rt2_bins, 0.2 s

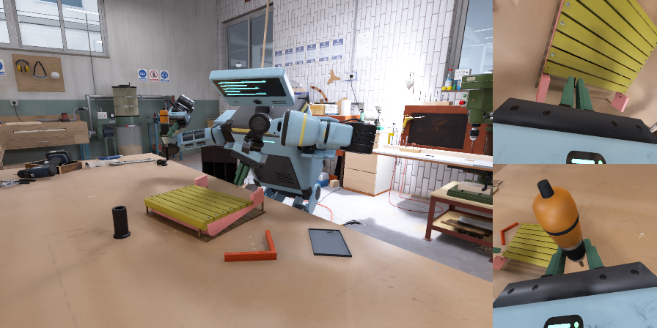R 514 -246 1025, 78 27 -57, 33 -94 0, 35. L 518 146 889, 17 -30 -94, 11 -94 32, 6. Base. Camera 1240 719 1153, -78 -59 -22, -60 80 0

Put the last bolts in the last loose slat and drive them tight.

0 128 128 128 128 128 128 255 126 97 129 130 149 147 255 128 128 128
